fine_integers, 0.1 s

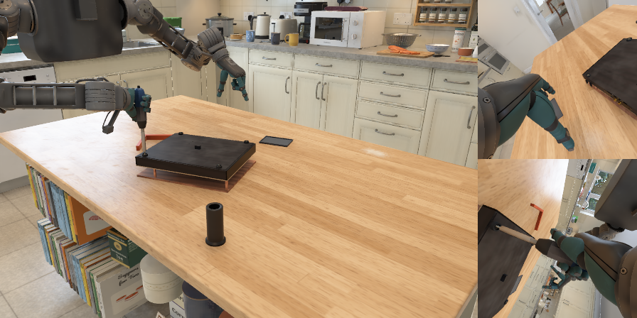R 482 -16 210, 31 89 -34, -95 32 -2, 0, tips 65 96 78, 21 32 75, 5 29 62, -11 30 63. L 471 329 189, 0 0 -100, -98 -18 0, 72, tips 15 13 123, 15 -106 124, 6 -44 75, -10 -40 66. Base. Camera 1432 -708 521, -62 69 -38, 75 67 -1
48239,-1573,21047,-11828,16142,8023,0,6536,9641,7793,2142,3178,7524,530,2861,6208,-1138,3039,6344,47087,32912,18874,24079,-20138,-5,7236,1488,1261,12272,1517,-10564,12367,625,-4386,7451,-996,-4037,6583,0,0,0

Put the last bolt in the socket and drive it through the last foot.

48105,-1424,21149,-11835,16117,8012,0,6473,9570,8004,2147,3242,7018,497,3215,5825,-1099,3317,5994,47110,32909,18896,24081,-20138,-1,7196,1464,1275,12332,1502,-10598,12361,626,-4387,7462,-998,-4036,6593,0,0,-4
